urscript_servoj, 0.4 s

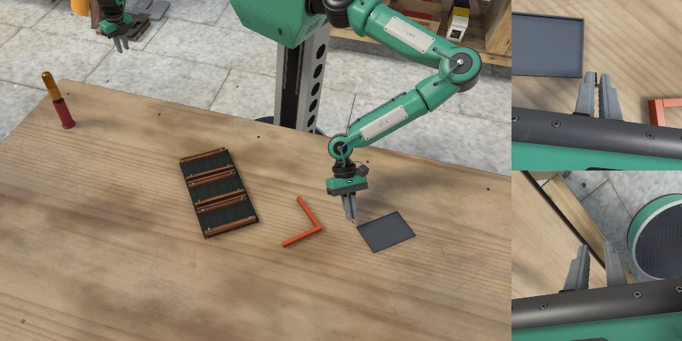R joints 45 84 -52 122 -98 87 130, 430 -440 160, 0 0 -100, -100 5 0, 18. L joints 60 86 -98 117 22 -68 -65, 453 593 50, 39 56 -73, 83 -56 1, 6. Torso joints 630. Base. Camera 1186 827 1122, -49 -40 -77, -64 77 0
servoj([0.7802, 1.4581, -0.9096, 2.1283, -1.7110, 1.5098, 2.2691]) # right
rq_move(213) # right
servoj([1.0505, 1.5005, -1.7048, 2.0356, 0.3800, -1.1943, -1.1305]) # left
rq_move(240) # left
set_torso([0.630])
set_base([0.000, 0.000, 0.0000])

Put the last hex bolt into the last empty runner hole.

servoj([0.7737, 1.4569, -0.9146, 2.1267, -1.7181, 1.5004, 2.2693]) # right
servoj([1.1407, 1.3835, -1.6434, 2.0768, 0.6934, -1.2952, -1.2126]) # left
rq_move(241) # left
set_torso([0.634])
set_base([0.000, 0.000, 0.0002])
